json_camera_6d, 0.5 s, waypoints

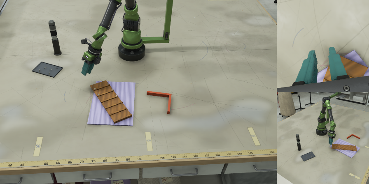R -275 -109 1535, -40 76 52, 49 -30 82, 26. Camera 1079, 2 -73 -68
{"arm": {"position": [-0.275, -0.109, 1.535], "rotation": [-0.775, -0.579, 0.252, 0.492, -0.304, 0.816], "gripper": 0.026}}

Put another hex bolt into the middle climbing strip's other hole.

{"arm": {"position": [-0.405, -0.148, 1.600], "rotation": [-0.661, -0.688, -0.299, 0.112, -0.484, 0.868], "gripper": 0.026}}
